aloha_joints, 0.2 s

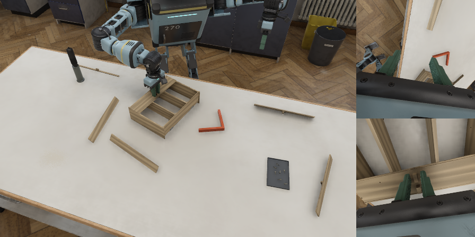R joints 123 42 -94 95 91 -86 11, 552 -223 103, 0 0 -100, 67 -75 0, 22. L joints 151 62 -98 101 105 -91 -80, 523 340 298, 22 -12 -97, 84 -48 25, 64. Torso joints 353. Base. Camera 1619 -296 1107, -65 11 -75, 19 98 -2
[2.629, 1.085, -1.715, 1.757, 1.827, -1.583, -1.400, 0.58, 2.139, 0.725, -1.649, 1.653, 1.582, -1.507, 0.198, 0.20, 0.353, 0.000, 0.000, 0.000]

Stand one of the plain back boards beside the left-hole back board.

[2.596, 1.074, -1.720, 1.734, 1.808, -1.554, -1.416, 0.58, 2.158, 0.725, -1.634, 1.653, 1.599, -1.533, 0.197, 0.20, 0.353, 0.000, 0.000, 0.000]
